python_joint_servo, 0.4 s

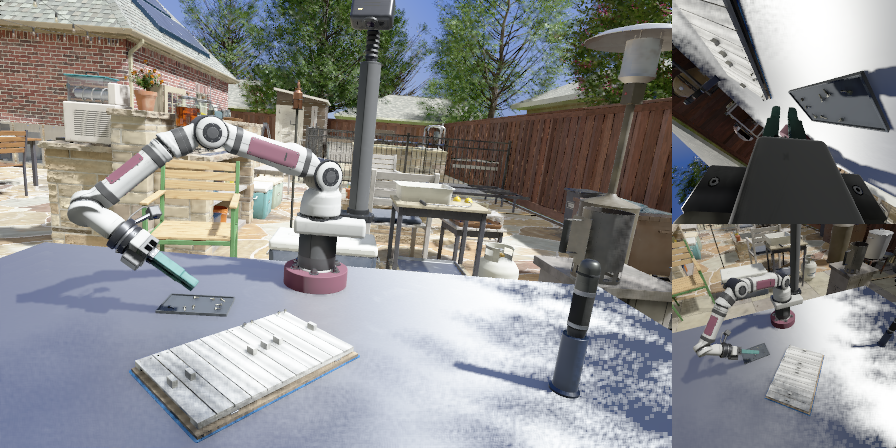R joints 58 67 64 -21 123 -67, 258 -243 73, -8 80 -59, -67 -49 -57, 11. Camera 1064 57 396, -98 -1 -21, -3 100 7
arm.servo_j([1.005, 1.175, 1.110, -0.368, 2.147, -1.171])
arm.gripper.move(0.011)

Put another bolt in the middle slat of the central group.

arm.servo_j([1.069, 1.255, 1.002, -0.397, 2.248, -0.951])
